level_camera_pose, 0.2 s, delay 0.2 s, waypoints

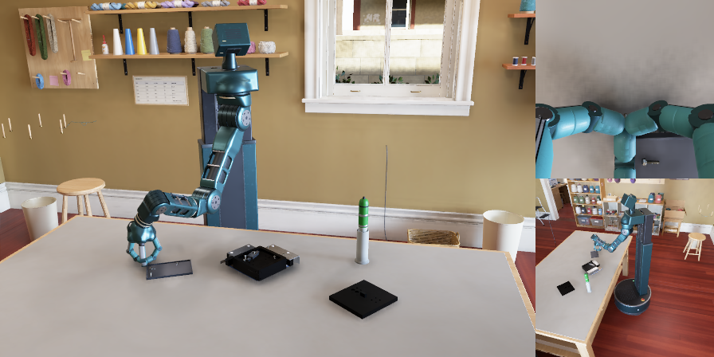R -436 787 1538, 0 100 0, 94 0 -35, 2, tips 0 -9 135, 8 5 135, -8 5 135. Base. Camera 1548, -1 30 95, 100 3 0
R391697634500600500594500465002t500500500i500500500m500500500 B500500500

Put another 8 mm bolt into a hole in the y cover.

R390697640500600500594500465000i499499499m502499499
